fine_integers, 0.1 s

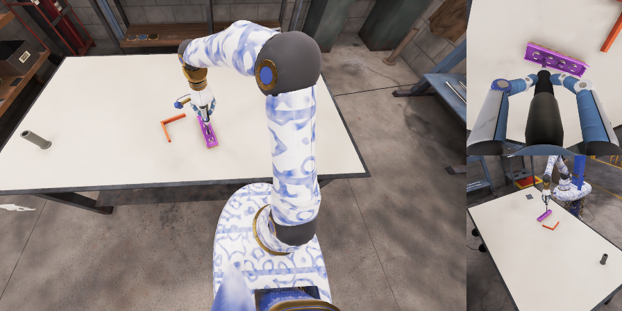R 494 239 167, 4 0 -100, 99 12 4, 23, tips 0 -20 146, 16 9 146, -17 9 146. Base. Camera 5 148 700, 48 -2 -88, -5 -100 0
49390,23923,16702,20639,23274,353,2250,0,-1957,14581,1625,927,14595,-1719,914,14648,0,0,0

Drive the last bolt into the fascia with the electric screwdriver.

49340,23865,16775,20640,23270,357,809,-200,253,13375,-683,-354,13096,1128,-1029,12495,0,0,0
